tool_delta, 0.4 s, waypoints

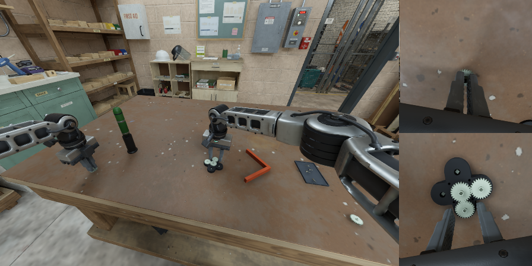R 71 422 420, 1 100 0, -93 1 36, 33. L -443 427 368, 0 100 0, 20 0 98, 6. Base. Camera 448, 0 57 82, 100 0 0

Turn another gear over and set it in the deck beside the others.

R499499478500500500500 L500500475500500500494 B500500500
